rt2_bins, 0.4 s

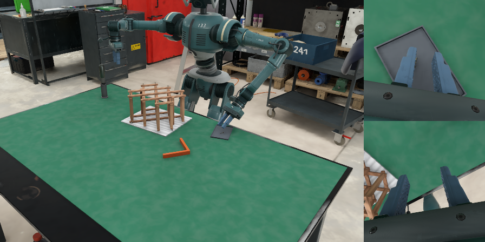R 441 -340 280, 1 0 -100, -35 -94 0, 46. L 350 385 50, 69 -23 -68, -32 -95 -1, 24. Base. Camera 1646 1192 821, -69 -58 -44, -64 76 1

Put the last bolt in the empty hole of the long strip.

0 128 128 128 128 128 128 149 126 137 114 122 110 111 200 128 128 128
